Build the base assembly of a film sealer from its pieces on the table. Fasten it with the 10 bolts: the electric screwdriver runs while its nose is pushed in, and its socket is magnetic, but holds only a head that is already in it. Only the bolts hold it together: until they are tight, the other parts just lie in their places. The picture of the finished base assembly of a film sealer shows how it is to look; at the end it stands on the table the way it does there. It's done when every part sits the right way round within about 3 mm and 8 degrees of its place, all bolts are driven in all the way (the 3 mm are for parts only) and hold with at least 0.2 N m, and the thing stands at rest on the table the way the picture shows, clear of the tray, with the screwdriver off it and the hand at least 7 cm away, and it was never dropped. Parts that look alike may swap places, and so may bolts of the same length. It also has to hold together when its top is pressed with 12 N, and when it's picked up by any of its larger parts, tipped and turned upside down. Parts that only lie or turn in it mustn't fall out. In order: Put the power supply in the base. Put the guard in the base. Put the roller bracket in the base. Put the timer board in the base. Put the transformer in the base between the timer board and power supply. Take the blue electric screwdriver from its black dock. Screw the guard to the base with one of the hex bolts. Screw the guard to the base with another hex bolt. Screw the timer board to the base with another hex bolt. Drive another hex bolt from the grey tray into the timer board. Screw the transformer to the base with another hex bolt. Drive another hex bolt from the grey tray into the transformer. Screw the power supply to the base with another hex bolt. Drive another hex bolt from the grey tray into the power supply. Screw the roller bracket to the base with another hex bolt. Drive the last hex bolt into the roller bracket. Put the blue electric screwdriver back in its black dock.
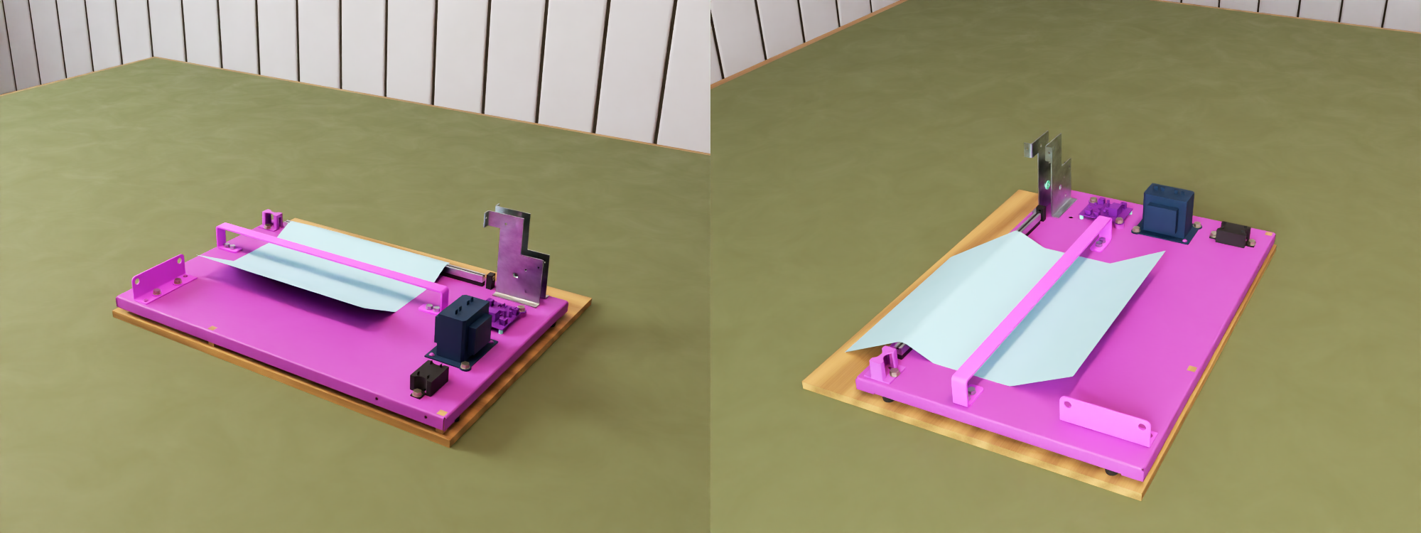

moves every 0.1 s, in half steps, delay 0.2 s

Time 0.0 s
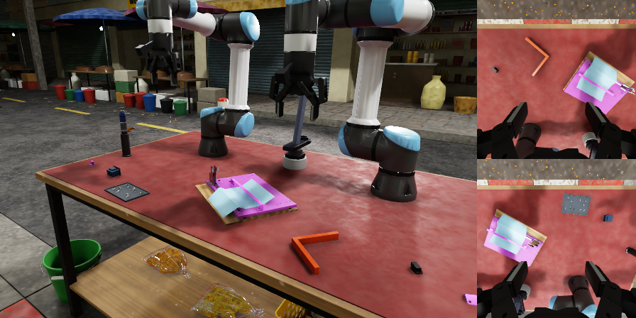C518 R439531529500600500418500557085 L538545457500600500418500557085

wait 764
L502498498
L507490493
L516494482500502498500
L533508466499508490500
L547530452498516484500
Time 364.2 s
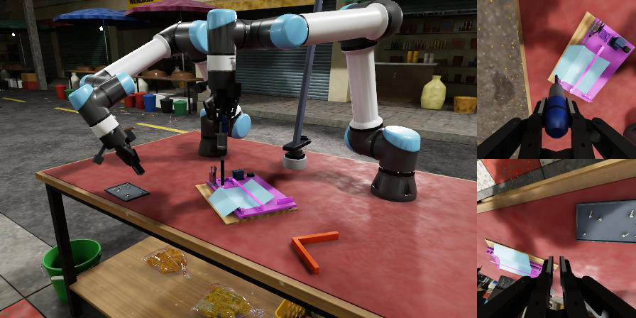C518 R416599507544589511436523573010 L492558477499600501557500582029

R432536542466492558500 L526544483498492500500
R439542535471494557500 L511528493
R448546526475498551500 L502512500
R458548515480500544500
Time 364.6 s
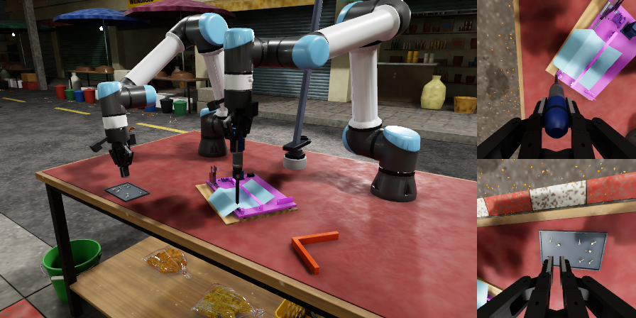C518 R401606516506599488424512564010 L501569471499600501551500586029

R473540509488500527500 L500500500
R487526504
R496512501499500504500
R500506500
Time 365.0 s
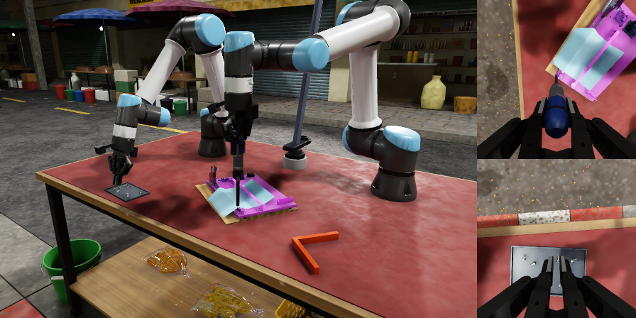C518 R393614519482595476422501563010 L501570471500600500551500586029

hold
hold
hold
hold
hold
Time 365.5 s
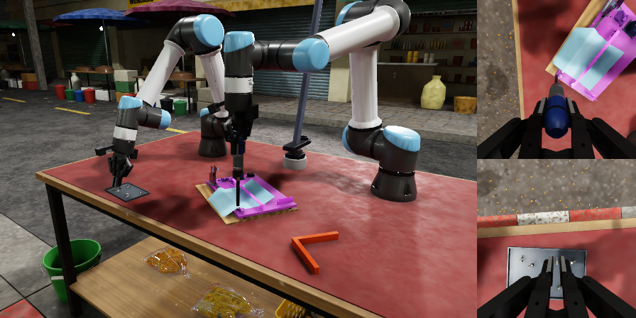C518 R393616519481595476422500563010 L501570471500600500551500586029

hold
hold
hold
hold
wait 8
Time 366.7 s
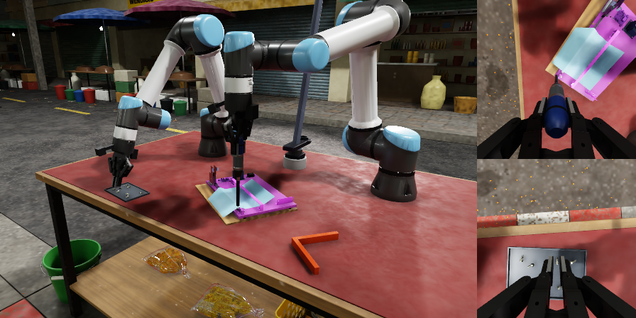C518 R393616519481595476422500563010 L501570471500600500551500586029

hold
hold
hold
hold
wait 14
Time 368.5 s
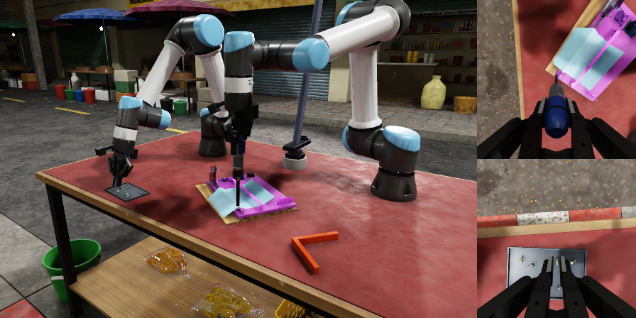C518 R393616519481595476422500563010 L501570471500600500551500586029

hold
hold
hold
hold
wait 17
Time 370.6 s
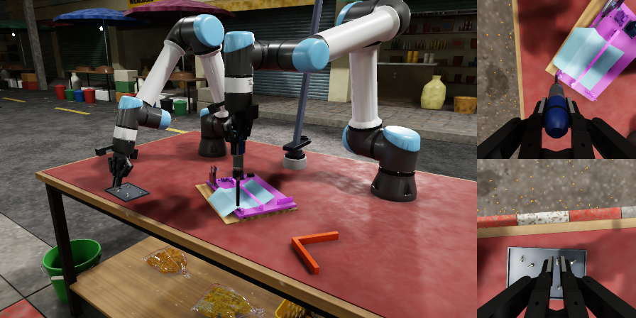C518 R393616519481595476422500563010 L501570471500600500551500586029

hold
hold
hold
hold
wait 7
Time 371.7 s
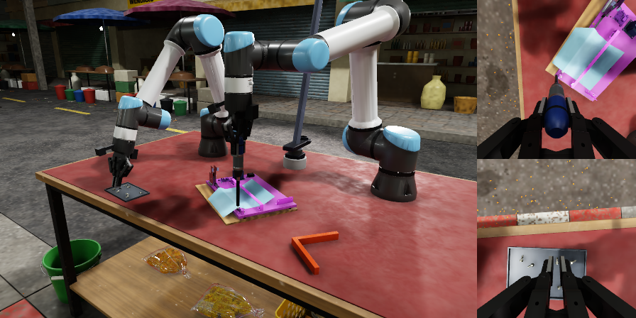C518 R393616519481595476422500563010 L501570471500600500551500586029

hold
hold
hold
hold
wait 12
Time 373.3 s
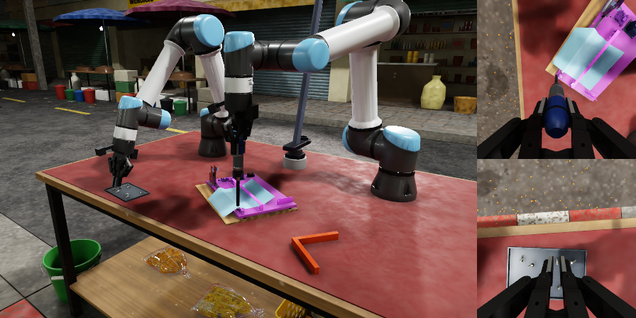C518 R393616519481595476422500563010 L501570471500600500551500586029

hold
hold
hold
hold
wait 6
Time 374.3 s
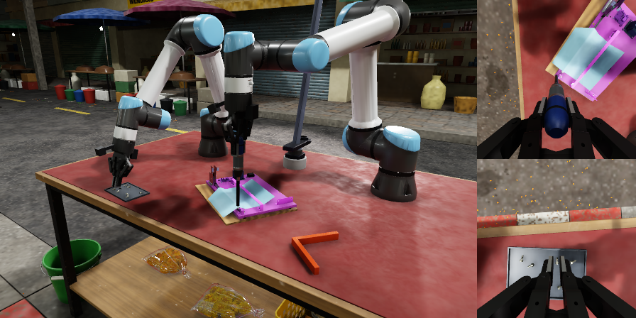C518 R393616519481595476422500563010 L501570471500600500551500586029

hold
hold
hold
hold
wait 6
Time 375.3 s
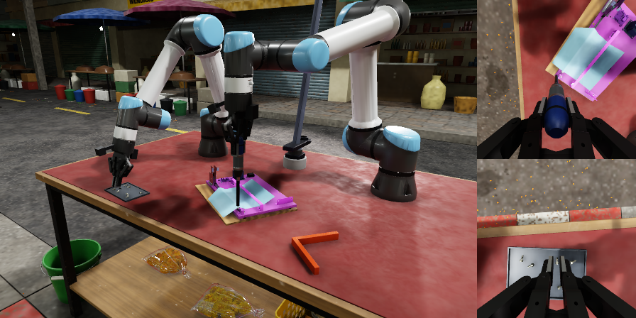C518 R393616519481595476422500563010 L501570471500600500551500586029

hold
hold
hold
hold
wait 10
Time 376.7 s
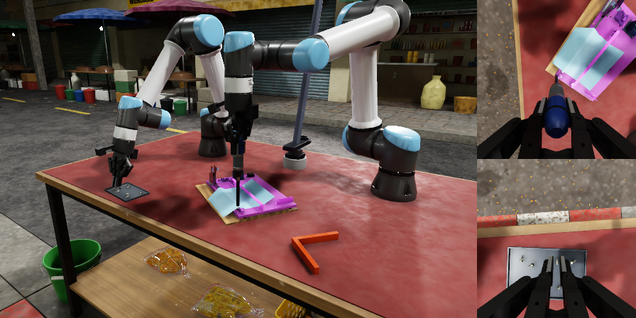C518 R393616519481595476422500563010 L501570471500600500551500586029

hold
hold
hold
hold
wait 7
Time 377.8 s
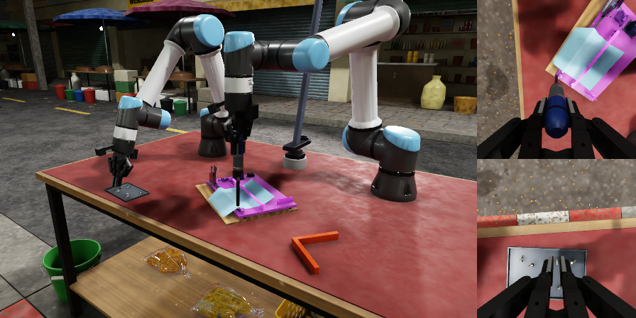C518 R393616519481595476422500563010 L501570471500600500551500586029

hold
hold
hold
hold
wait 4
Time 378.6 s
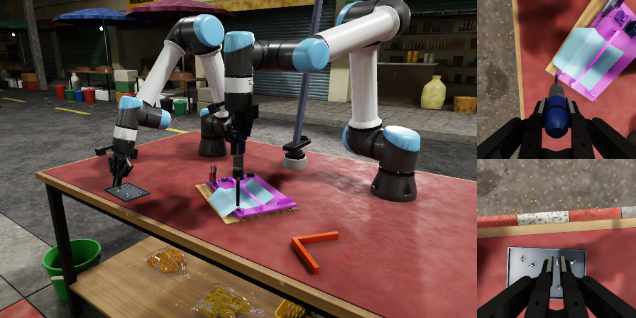C518 R393616519481595476422500563010 L501570471500600500551500586029

hold
hold
hold
hold
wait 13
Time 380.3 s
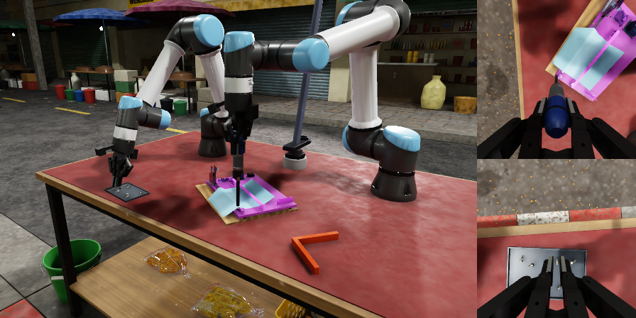C518 R393616519481595476422500563010 L501570471500600500551500586029

hold
hold
hold
hold
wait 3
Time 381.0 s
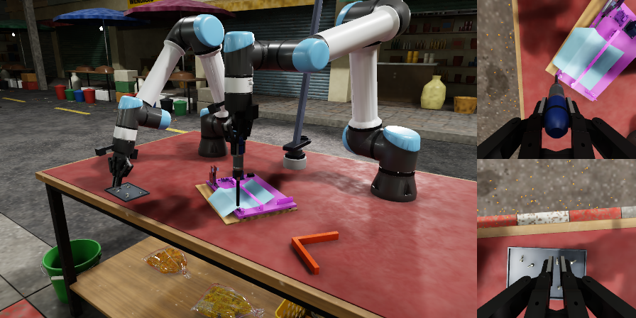C518 R393616519481595476422500563010 L501570471500600500551500586029

hold
hold
hold
hold
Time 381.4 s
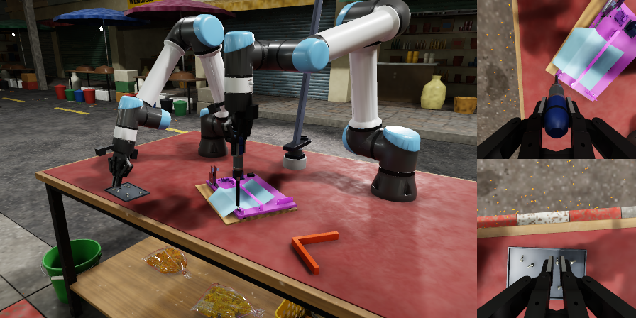C518 R393616519481595476422500563010 L501570471500600500551500586029

hold
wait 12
R498500500 L502500502
R496502499 L503504504
R496506498 L503508504
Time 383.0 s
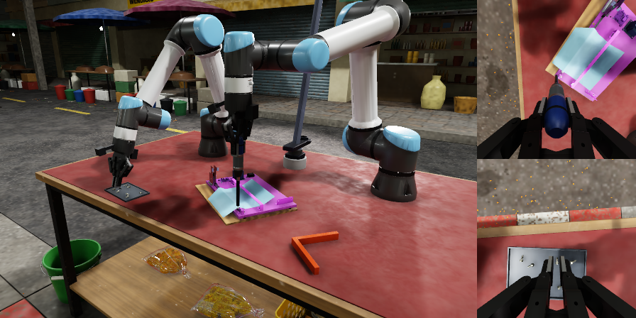C518 R393616519481595476422500563010 L501570471500600500551500586029

R497512496 L504512502
R499516496 L504512501
R498516498 L504512501
R496514498 L502508500
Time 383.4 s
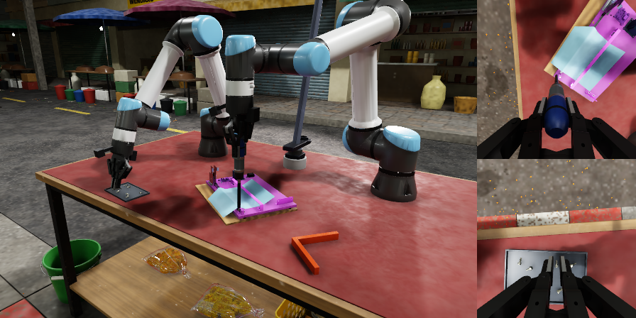C518 R392617519481595476422500563010 L502572472500600500551500586029

R496510498 L500504500
R498506498
R498504498
R500504500
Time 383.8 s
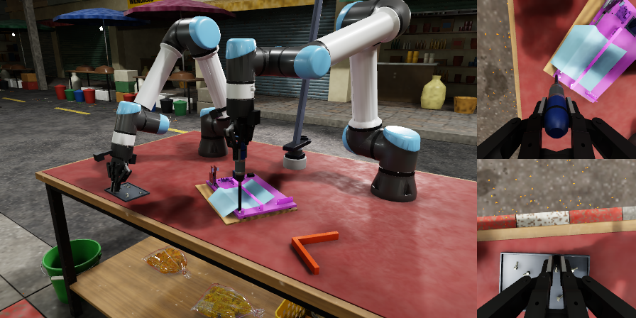C518 R391620518481595476422500563010 L503574472500600500551500586029

hold
R500504502
hold
hold
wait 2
